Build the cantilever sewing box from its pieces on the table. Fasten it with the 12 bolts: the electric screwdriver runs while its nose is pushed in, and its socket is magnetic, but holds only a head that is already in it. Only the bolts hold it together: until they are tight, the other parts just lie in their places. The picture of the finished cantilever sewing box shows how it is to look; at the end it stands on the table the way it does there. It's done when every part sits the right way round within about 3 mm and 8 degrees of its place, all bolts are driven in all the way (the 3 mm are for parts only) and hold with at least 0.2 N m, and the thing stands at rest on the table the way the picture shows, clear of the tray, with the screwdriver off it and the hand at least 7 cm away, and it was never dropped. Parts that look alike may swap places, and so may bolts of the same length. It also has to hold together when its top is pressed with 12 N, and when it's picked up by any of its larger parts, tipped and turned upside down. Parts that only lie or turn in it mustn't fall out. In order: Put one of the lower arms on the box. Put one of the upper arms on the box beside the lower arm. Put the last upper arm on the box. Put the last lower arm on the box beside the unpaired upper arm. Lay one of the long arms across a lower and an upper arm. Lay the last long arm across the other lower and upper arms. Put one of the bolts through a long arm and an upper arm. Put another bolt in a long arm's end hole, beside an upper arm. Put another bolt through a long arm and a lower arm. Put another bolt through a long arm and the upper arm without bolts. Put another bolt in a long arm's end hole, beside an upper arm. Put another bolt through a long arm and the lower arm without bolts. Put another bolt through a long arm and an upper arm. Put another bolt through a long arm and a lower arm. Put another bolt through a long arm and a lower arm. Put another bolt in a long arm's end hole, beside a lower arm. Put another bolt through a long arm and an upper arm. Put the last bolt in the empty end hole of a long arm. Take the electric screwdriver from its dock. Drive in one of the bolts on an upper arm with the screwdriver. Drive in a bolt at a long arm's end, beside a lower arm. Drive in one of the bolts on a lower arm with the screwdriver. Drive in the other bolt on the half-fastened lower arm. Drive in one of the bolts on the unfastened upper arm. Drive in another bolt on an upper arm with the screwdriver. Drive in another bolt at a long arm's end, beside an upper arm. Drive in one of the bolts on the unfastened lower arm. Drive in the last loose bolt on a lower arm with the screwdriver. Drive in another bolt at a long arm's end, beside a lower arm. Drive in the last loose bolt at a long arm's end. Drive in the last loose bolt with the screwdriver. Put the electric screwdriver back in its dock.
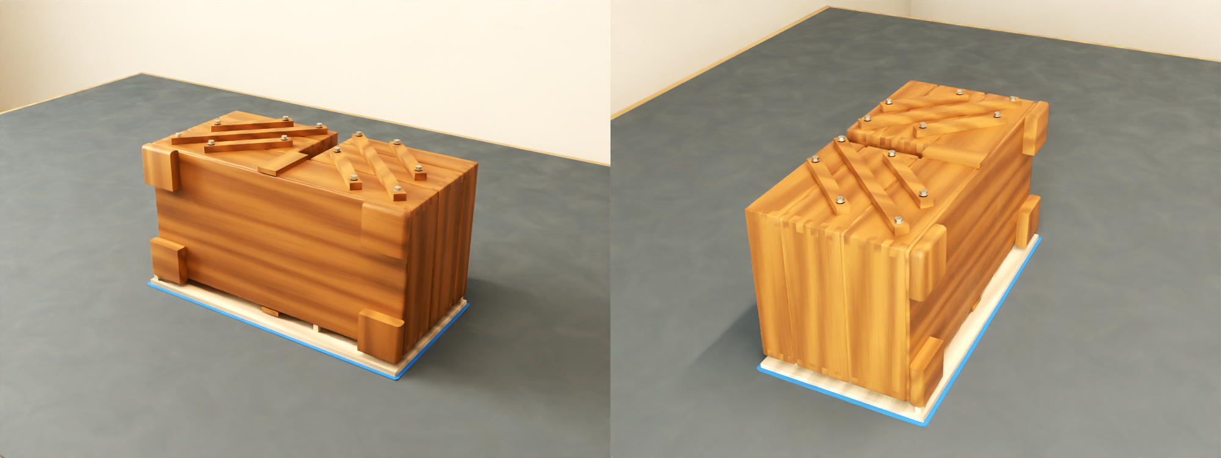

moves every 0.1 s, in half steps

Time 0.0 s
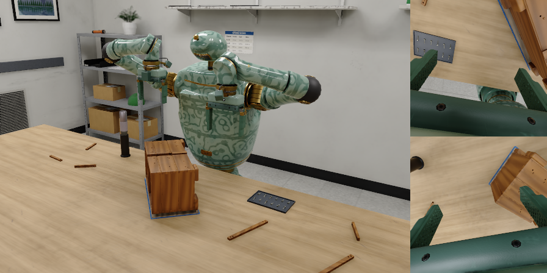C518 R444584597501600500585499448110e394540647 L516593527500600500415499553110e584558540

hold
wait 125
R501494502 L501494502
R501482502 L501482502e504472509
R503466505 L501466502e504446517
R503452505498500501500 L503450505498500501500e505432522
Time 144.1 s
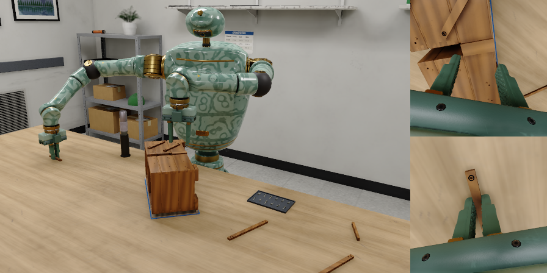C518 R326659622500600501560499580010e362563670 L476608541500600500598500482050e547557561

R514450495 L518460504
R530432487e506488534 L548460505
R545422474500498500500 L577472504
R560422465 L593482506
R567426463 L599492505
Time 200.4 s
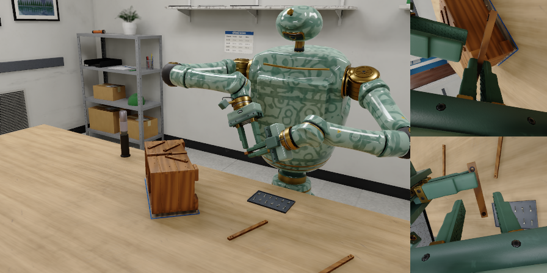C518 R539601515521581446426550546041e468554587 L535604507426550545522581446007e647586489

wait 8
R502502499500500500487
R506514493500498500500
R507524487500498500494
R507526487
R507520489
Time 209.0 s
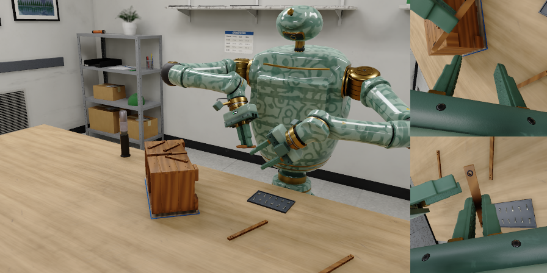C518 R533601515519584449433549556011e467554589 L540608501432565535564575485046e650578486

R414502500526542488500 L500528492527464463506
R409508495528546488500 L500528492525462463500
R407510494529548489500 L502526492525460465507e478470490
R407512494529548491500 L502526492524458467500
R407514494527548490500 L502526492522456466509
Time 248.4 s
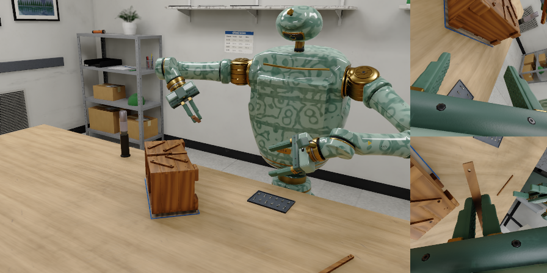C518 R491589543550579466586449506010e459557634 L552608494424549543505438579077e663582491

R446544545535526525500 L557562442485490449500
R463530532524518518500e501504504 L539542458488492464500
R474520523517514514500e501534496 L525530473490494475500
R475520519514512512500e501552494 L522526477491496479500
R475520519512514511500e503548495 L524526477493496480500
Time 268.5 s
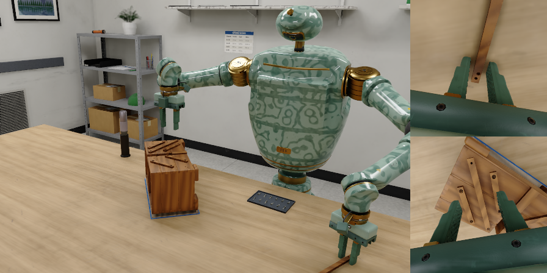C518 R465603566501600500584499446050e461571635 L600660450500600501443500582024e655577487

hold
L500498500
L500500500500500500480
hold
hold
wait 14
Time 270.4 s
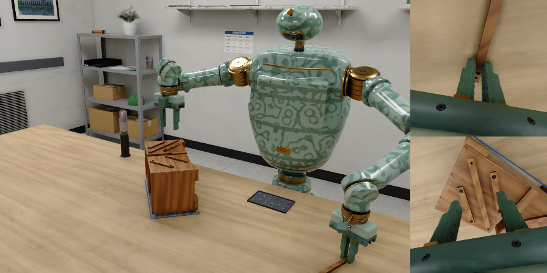C518 R465603566501600500584499446050e461571635 L600660450500600501443499582011e656577487

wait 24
R505494497499498498500 L500492500
R512484493498492493500 L500476500
R524470487497486489503 L496454501501500504500
R538456478495478485500 L490434508507500512500
R548444470492472482497 L484418517513500522500
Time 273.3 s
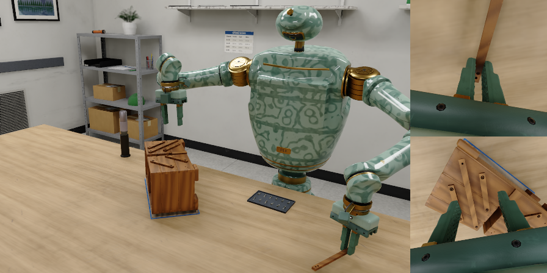C518 R470597563509600498589491455053e460570631 L599651451496600502443496582011e659574487

R553436468491468477500 L473408526521500532500
R557434466490468475500e494480455 L465402533526498537500
R564432466488468472500 L461400536528498540500
R568434467488470472497 L459398535527500541500
R568434465487470470507 L459396535527500543500e523480506
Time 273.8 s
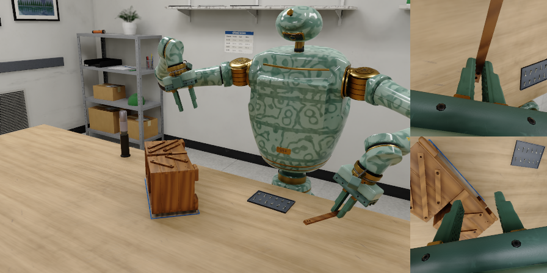C518 R485580554532595494593468484045e459566618 L590626459465591522449462577011e668568488

R570436465485472470500 L459396535527498541500
R572440466483476467500 L457394535529498542500
R574446464484480465497 L454400538530500544500
R576450459483482461507 L448408545530500546500
R577456453481486458500 L439420555531498549500
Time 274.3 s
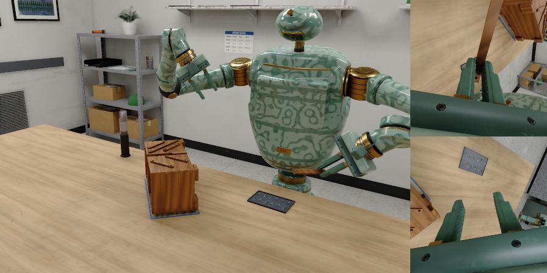C518 R505564544560579492580441510042e464571601 L578600469434563541470428563011e672566490

R576462448480492456500e552570420 L430436568531498549500
R570476441478502456500 L423454574531498549500e487568509
R560496430480512456500 L423470574530500544500e475596517
R545520424483520459500 L425482574529500542500e463610524
R526542426488524466503 L423486574527498543500e451618533
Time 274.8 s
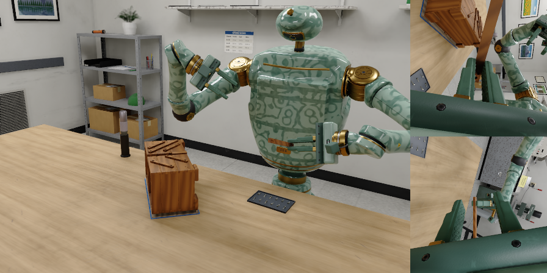C518 R522560527584549477553418522042e480591584 L558589487417520552504409540011e667584493

R509558430490528475500 L423488574527498543500e437626549
R497564436492528482500 L424488570527498541500e421628563
R493560445495526486496 L431490564526498537500e414616574
R492552457498522491500 L444492554524500530500e423592572
R493540470499518494500 L457492541517500525500e438562561
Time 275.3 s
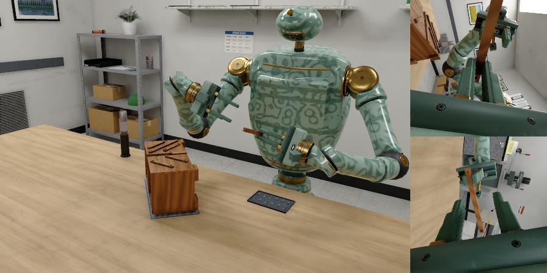C518 R522575512584532457543411517041e493608585 L540586504417478551536408519011e648614509

R494528480499512496500 L471494528510498517500e454540545
R497516489499508498500 L484496517506498508500
hold
L499498504
hold
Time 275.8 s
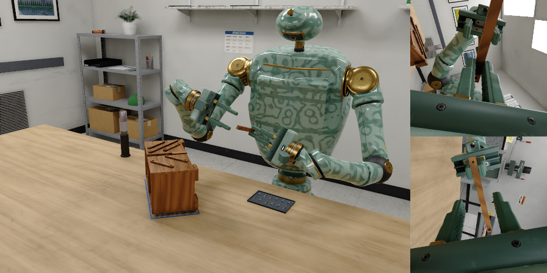C518 R521579509582530451542410515041e496611586 L535585508418469549542411514011e642619515

R500500500
hold
hold
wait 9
R502500500500500500496
R509502496
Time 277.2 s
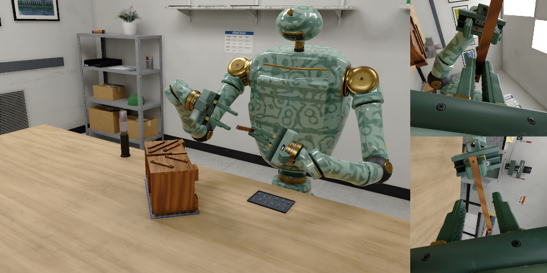C518 R521579509582530451542410515036e496611586 L535585509419469549542411514011e642619515

R519504490500500500492
R528508484
R533514481500498500495
R536514480
R536512478
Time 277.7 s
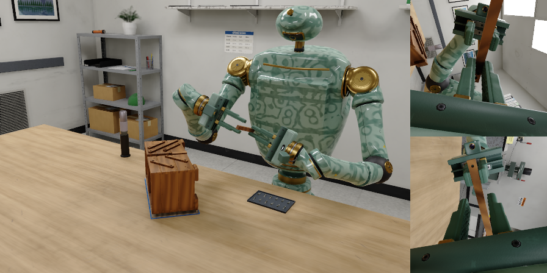C518 R529582504582530452541410515026e500612584 L535585508419469549542411514011e642619515

R531508483500500498500
R521506489 L502500500500500502500
R512502495500500500500 L500500500
R504500499
hold
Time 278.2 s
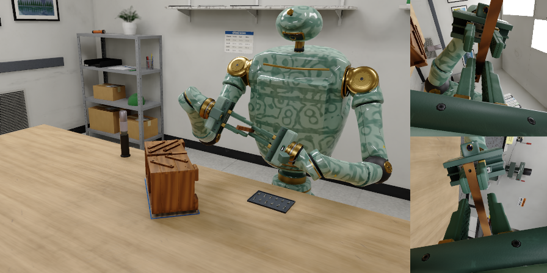C518 R533583501583530452541410515026e503613582 L535585508419469549543411515011e642619515

R500498502500500500494
hold
hold
R502500500500500500480
hold
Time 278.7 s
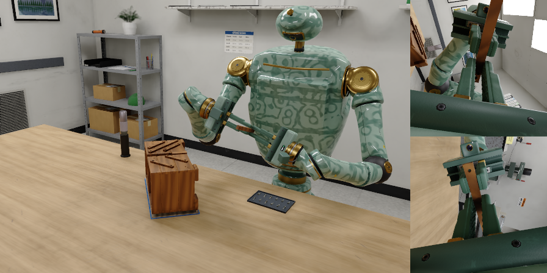C518 R533583501583530452541410515011e503613582 L535585508419469549543411515011e642619515

hold
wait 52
L500498502500500500514
L500498502500500500506
L500498502500500500508
hold
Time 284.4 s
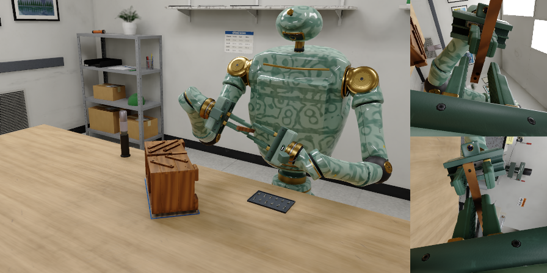C518 R533583501583530452541410515011e503613582 L535585508419469549543411514030e642619515

hold
L502500500
R500498502
R490494508 L512504495
R475488517 L524508487498500500509
R475476519489492510500 L538512478492500490500
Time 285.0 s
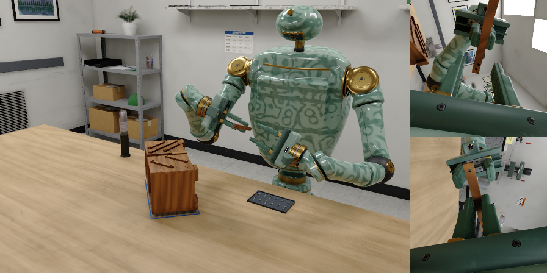C518 R530582503583530452541410516011e501612583 L538587507418470550542410515039e644619515

R487462513475482525500 L550514473485500476511
R503454505467476533500 L554514472478500462500
R513452499462474536500 L552512473474502455510
R513454497460472538500e474446471 L549510477470502452500
R509456496460472538500 L549510477469500451509
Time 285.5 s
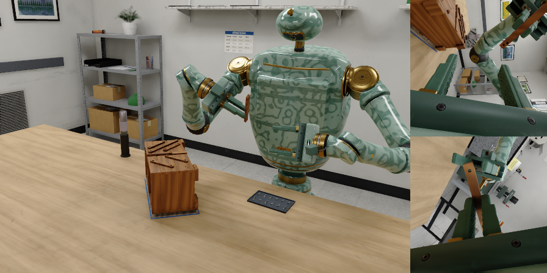C518 R531570504581542460558438553011e492600578 L552590499415513552507407536067e660603502

R509460498462472536500 L552512473469500451500
R509464498463470534500 L552512471470500452507
R506468499463468534500 L552510471471502450500
R504472501462468536500 L554510474469502449507
R502476500465466535500 L554510474469500451500
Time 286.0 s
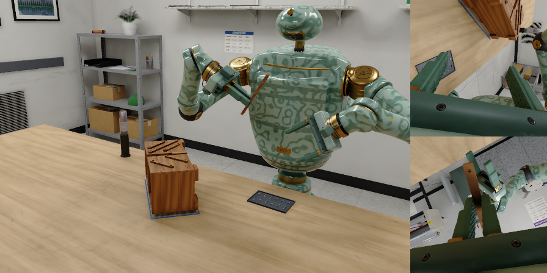C518 R533561503576555466552481584011e485585573 L566593492433562541469426560082e668582492

R498480500465464535500 L556508472470500452506
R496484501465464535500 L556506472471500450500
R495488503465464533500 L558504471469502449506
R493492502468462531500 L560504471469502449500
R491494502469460534500 L558504471471500450505
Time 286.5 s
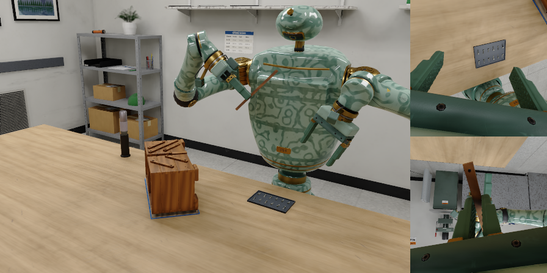C518 R532558503568568472519521596011e481571571 L582595484468593519443465575099e667566488

R487498501469458534500 L554502472472500452500
R485502503470458532500e492464500 L551500475473502457500
R483506504470456530500 L540500481479502466500
R483508502472456530500 L526500488487502476500
R479512503474456531500 L514500495493502486500
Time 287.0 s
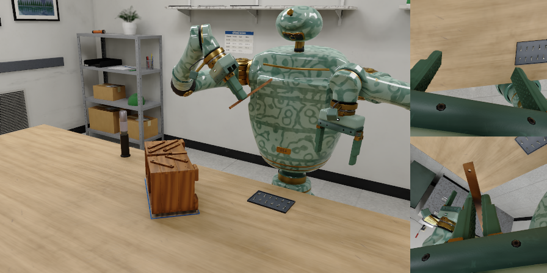C518 R528560504557579477472545585011e478561572 L592595478498600501438498578099e663557486

R476516505474454531500 L506500499498500493504
R472518504476452529500
R470520505476452529500 L500498502
R468524507479450528500
R467528509481448528500
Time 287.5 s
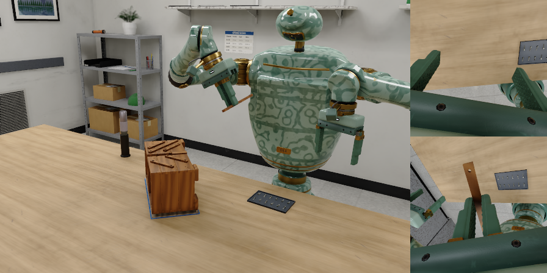C518 R520566505543588482428546552011e475553575 L592595478500600501438500578103e662556485

R463530510483448527500
R458534511483448527500 L500500502500500500503
R455540514484448525500
R455542514486446525500 L500500502500500500496
R454544514490446526500 L502498500
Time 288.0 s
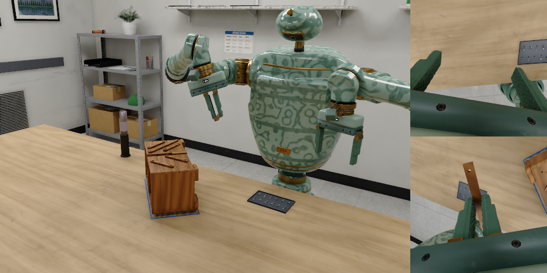C518 R509576508529595486405530504011e472550580 L592595478500600501438500578100e662556485

R449546515492444525500
R447550516492444523500
R443554515493444521500
R443556515495444521500
R442558517497442520500e490512514
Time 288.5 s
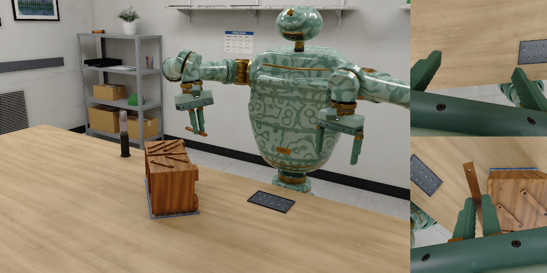C518 R494591512515599492412509453011e469550585 L592595478500600501438499578100e662556485

R441562521500442518500
R439566524502442519500
R443562523502448517500
R450556519503454513500
R463542516503466511500
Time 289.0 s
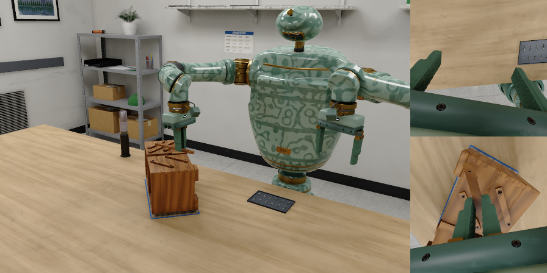C518 R478607518503600498443500418011e467553589 L592595478500600501438499578100e662556485

R476528513502478507500
R488512507501488504500
hold
hold
hold
R501500502
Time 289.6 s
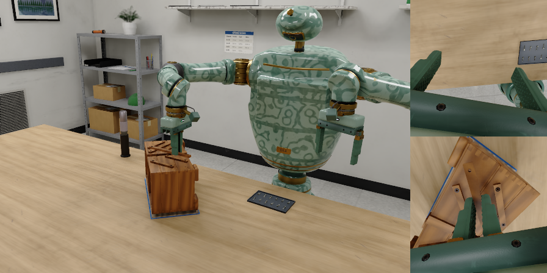C518 R476610519501600499449499414011e466554590 L592595478500600501438499578100e662556485

hold
hold
R500498500
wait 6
R501506502
R501522502
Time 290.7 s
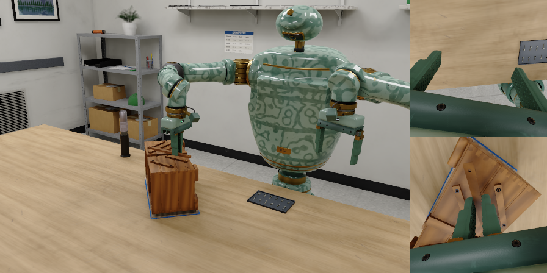C518 R476611519501600499449499414011e466554590 L592595478500600501438499578100e662556485

R500534502
R500534502
R500528502
R500518502
R500512502
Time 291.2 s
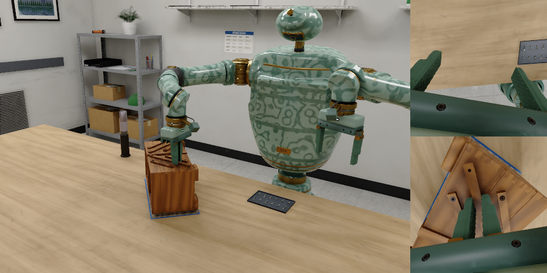C518 R476619519501600499449499414011e466558590 L592595478500600501438499578100e662556485

R500508502
R500506502
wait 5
R500502500
R500500500
R500498500
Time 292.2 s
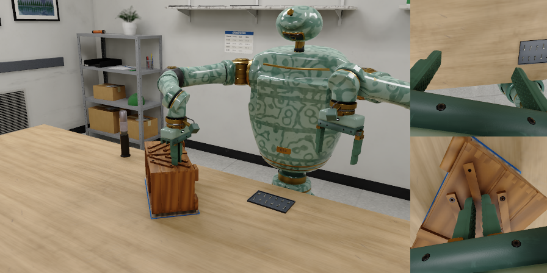C518 R476619519500600499449499414011e466559590 L592595478500600501438499578100e662556485

R500498500498500500515
R500498500498500500504
R501498502500500500503
hold
R500498502500500500505
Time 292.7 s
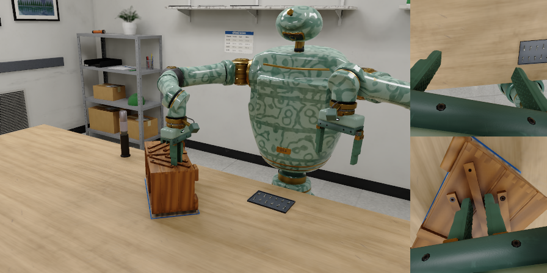C518 R476619519500600499449499414019e466559590 L592595478500600501438499578100e662556485

R500484500
R500462500500500500519
R502442500
R506432501500500500508
R506440499
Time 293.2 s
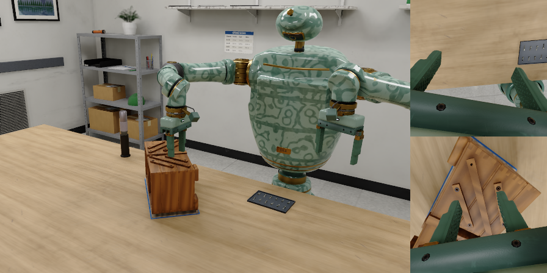C518 R476608519500600499449499414051e466553591 L592595478500600501438499578100e662556485

R504458499
R502478500
hold
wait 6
R502498500
hold
